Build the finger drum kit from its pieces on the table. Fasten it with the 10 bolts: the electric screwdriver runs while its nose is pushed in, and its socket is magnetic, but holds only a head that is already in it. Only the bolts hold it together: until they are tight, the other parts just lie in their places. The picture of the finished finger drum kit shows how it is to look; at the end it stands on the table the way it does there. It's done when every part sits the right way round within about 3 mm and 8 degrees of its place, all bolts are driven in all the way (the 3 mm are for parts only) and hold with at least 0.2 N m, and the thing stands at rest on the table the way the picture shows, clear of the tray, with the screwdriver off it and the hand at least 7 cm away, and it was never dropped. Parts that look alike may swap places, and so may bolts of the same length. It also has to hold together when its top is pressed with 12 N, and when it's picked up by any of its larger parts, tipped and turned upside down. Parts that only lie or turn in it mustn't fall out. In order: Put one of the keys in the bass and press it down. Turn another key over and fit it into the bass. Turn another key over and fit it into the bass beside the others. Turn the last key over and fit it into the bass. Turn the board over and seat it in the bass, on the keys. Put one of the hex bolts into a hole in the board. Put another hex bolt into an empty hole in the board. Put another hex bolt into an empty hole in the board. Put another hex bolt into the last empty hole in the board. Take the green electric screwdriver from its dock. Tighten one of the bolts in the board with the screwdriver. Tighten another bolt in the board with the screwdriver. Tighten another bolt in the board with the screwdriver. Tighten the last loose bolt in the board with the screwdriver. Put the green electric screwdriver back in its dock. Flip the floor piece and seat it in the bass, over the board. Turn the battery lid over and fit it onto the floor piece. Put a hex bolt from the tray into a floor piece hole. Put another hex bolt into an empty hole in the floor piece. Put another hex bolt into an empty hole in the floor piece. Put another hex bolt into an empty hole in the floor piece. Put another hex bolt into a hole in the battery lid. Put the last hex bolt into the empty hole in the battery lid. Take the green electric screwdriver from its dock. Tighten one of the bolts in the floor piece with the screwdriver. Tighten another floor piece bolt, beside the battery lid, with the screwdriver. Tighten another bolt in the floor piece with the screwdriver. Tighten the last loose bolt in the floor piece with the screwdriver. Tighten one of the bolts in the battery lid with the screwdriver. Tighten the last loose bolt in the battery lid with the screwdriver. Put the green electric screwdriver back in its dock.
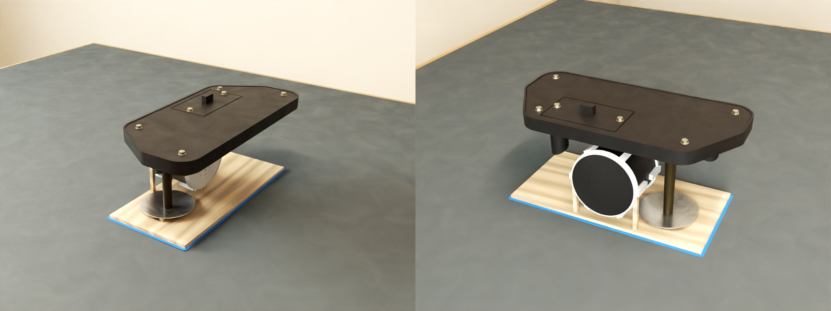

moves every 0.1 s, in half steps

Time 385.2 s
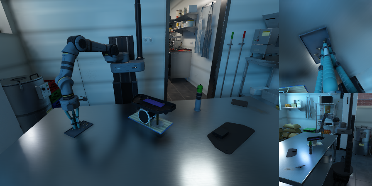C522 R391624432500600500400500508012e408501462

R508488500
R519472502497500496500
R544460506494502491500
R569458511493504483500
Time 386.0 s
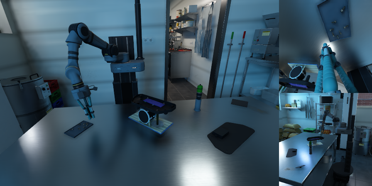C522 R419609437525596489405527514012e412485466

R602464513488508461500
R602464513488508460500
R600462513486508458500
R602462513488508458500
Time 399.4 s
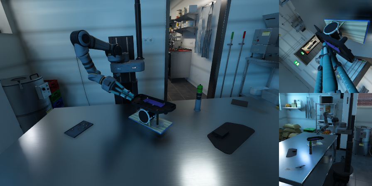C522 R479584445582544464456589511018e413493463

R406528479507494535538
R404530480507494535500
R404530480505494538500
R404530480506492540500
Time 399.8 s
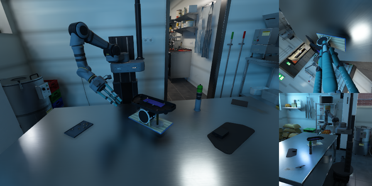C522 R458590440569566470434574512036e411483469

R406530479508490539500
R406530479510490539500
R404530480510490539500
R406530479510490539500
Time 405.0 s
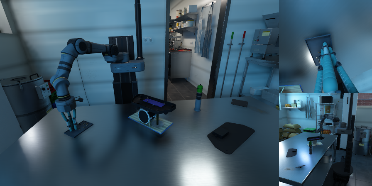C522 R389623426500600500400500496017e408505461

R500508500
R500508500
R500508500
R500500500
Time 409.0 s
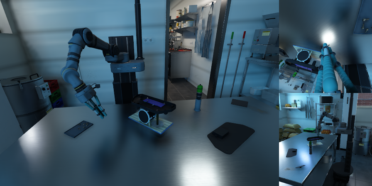C522 R441603428547588505412547495012e420492459

R602470503503498463500
R602470503503498463500
R603470505501498465500
R603468505501500465500
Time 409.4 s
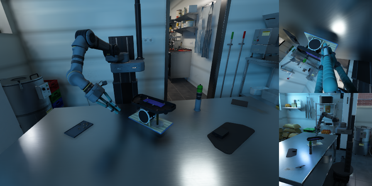C522 R463597429568573508427568494012e424495457

R603466505503500465500
R600468503503500465500
R600470503501500465500
R600470503502500467500
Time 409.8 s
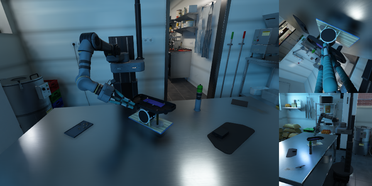C522 R486590430584554509447584496012e431499453

R599470505502500469500
R599474505501500471500
R596476504501500473500
R588486503502500479500
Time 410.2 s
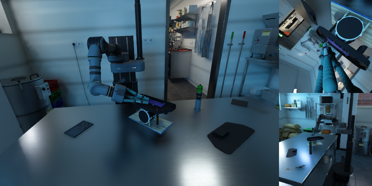C522 R507584431593534510466594497012e441505450

R578496501501500484500
R551512500501500485500
R523526502
R504524501501502496500
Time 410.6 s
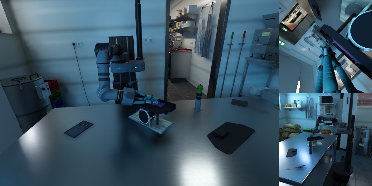C522 R519586431596525511476597498012e449514448

R500512500
hold
hold
hold
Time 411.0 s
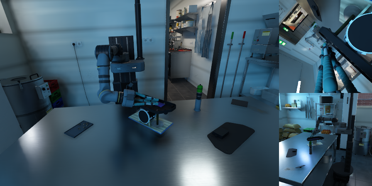C522 R519587431597524510476597498012e449516447

hold
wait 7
R502502510
R505504524
R508508531
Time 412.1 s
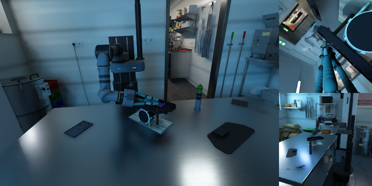C522 R520588434597524510476597498012e449515448

R511510535
R508514529500498500500
R503514518
R502510508
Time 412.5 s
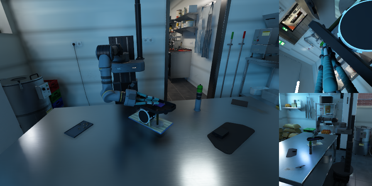C522 R521590439597524510476597498012e450516447

hold
hold
hold
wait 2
R500502500
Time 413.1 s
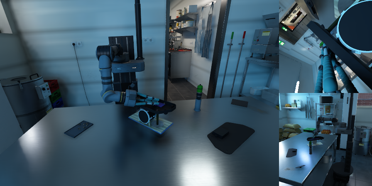C522 R521591440596524511476597498012e450516447

R500506500
R500506500
R500506500
R500506498
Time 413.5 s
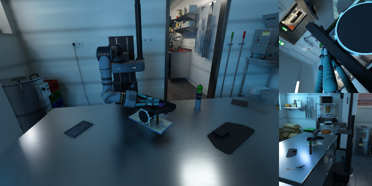C522 R521592440596524511476597498012e450517447

R498506498
R498506500
R500506500
R500506500
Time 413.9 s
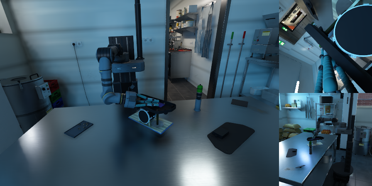C522 R521593440597524511476597498012e450519447

R500500500
hold
hold
hold
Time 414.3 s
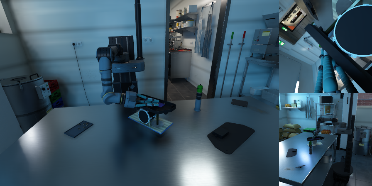C522 R521593440596524511476597498012e450519447

hold
hold
hold
hold
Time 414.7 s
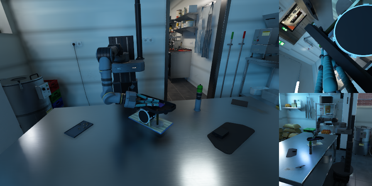C522 R521593440596524511476597498012e450519447

R500500500500500500514
R500500500500500500506
hold
hold
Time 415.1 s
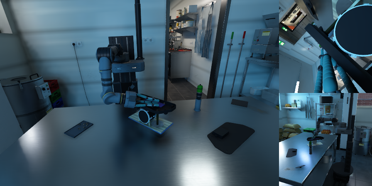C522 R521593440597524511476597498017e450519447

R500500500
R500498500
R500494500
R499484496
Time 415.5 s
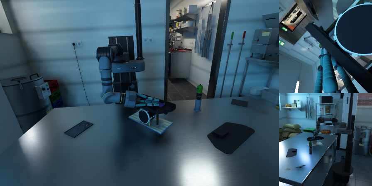C522 R521592440596524511476597498018e450518447

R498478488
R493478477
R491484465
R491490465
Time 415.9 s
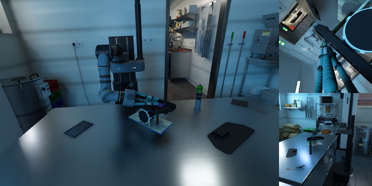C522 R520588434596524511476597497018e449515447

R493494473
R495496485
hold
hold
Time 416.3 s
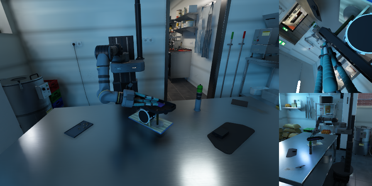C522 R519587431596524511476597498018e449516447

hold
hold
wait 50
R500494500
R500486500
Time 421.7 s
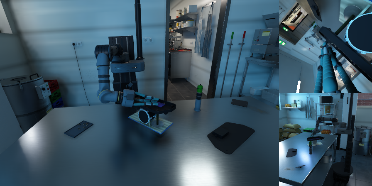C522 R519586431596524511476597498018e449515448

R500480500
R500476500
R500482500
hold
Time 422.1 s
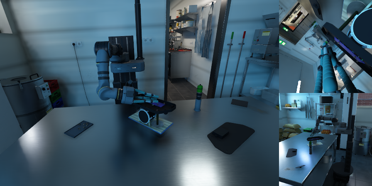C522 R519582431596524510476597498018e449511448

hold
hold
hold
hold
B500503500
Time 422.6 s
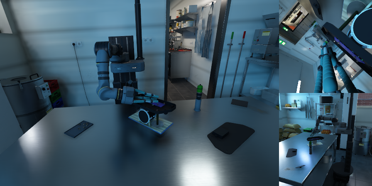C522 R519582431596524511476597498018e449511448

B500510500
B500519500
B500527500
B501534500
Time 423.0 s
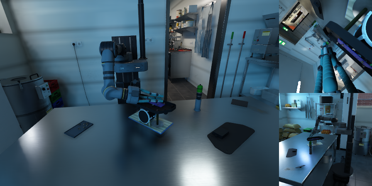C522 R528582432596524511476597498018e456511448

B501540500
B500546500
B500552500
B501557500
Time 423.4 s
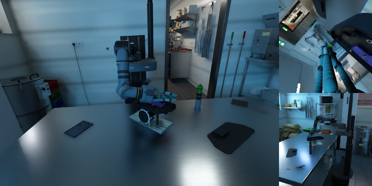C522 R549582432596524511476597498018e476511449

B501561500
B501565500
B501568500
B500570500
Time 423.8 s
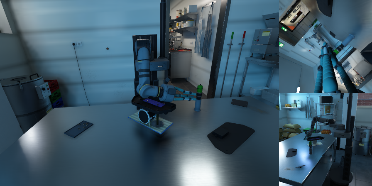C522 R578582433596524511476597498018e504511449

B501570500
B501570499
B500569499
B501567500
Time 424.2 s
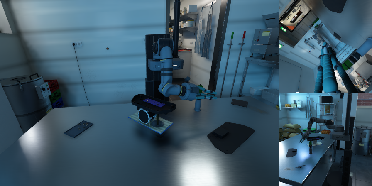C522 R609582434596524510476597498018e535511450

B501565500
B500561500
B501557500
B501552500
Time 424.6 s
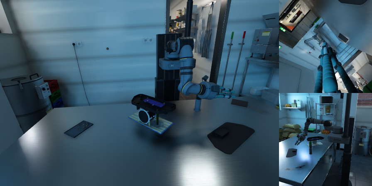C522 R635582434596524510476597498018e562511451

B500546500
B500540500
B500533500
B501525500
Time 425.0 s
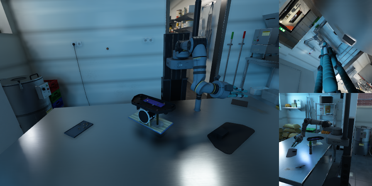C522 R652582435596524510476597498018e580511451

B501518500
B500510500
hold
hold
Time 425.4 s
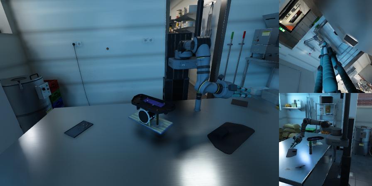C522 R656582435596524511476597498018e585511451

hold
hold
hold
hold
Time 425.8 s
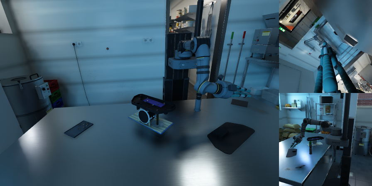C522 R655582435596524510476597498018e585511451

hold
hold
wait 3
R500504500
R500518500
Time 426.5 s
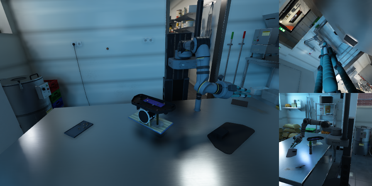C522 R656583435596524511476597498018e585511451

R500534500
R500548500
R500554500
R500552500
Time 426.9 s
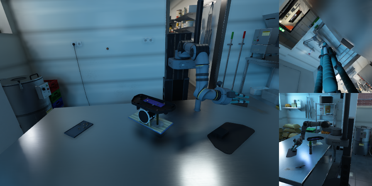C522 R656594435597524511476597498018e585521451

R500544500
R500530498
hold
hold
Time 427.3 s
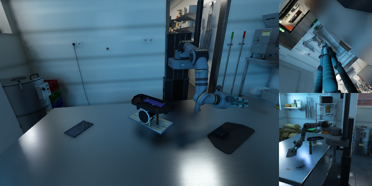C522 R656599435597524511476597498018e585528452

hold
hold
hold
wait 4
R500496500
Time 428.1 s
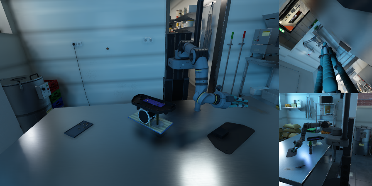C522 R656599435596524510476597498018e585528451

R500480502498496502500
R498460502497492507500
R490442510496482519500
R476432521496472531500
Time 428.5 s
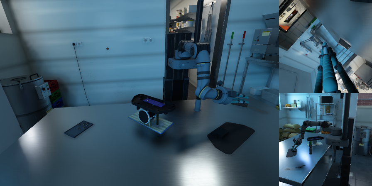C522 R655591435594531516470595494018e586516451

R455434531494468544500
R437442541494468554500
R428452547491472559500
R426462549487478560500
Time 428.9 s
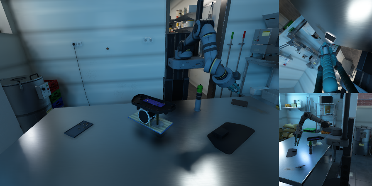C522 R642578444570564531439577479018e590486459

R422466548482482563500
R419466546477484561500
R415468547475490558500
R413470547473494552500
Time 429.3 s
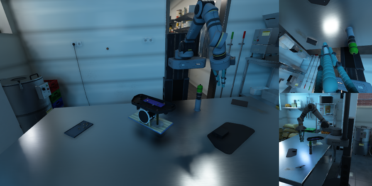C522 R624571454532592522415538463018e596461479

R415470547474496544500
R417472547475500538500
R425480543481502530500
R438490537488502521540
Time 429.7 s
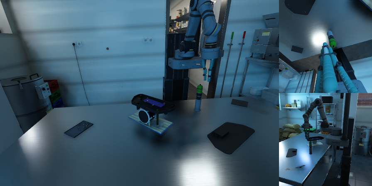C522 R607565464506600503409507459018e596449503

R459508522494502513540
R476520513499502506540
R491516506501500504537
hold
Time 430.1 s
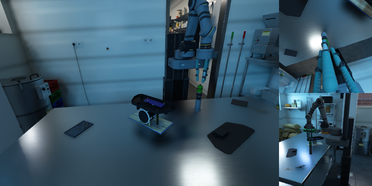C522 R601567468500600500409500460044e595448506

hold
R500500500
hold
hold
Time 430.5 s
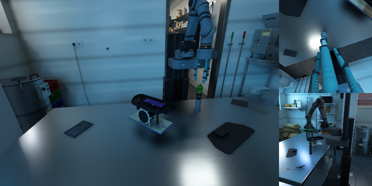C522 R601567468500600500409500459062e596448505

hold
hold
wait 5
R501506506500500500492
R503520518
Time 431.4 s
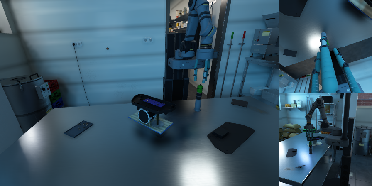C522 R601568468500600500409500459062e596448505

R504534522
R500548512e496514458
R499558504e487524441
R498560500502500498500
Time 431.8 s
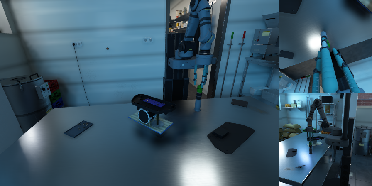C522 R601578471499600500409499459054e596451497

R500552500
R502542500e501526461
R500528500
R498512500
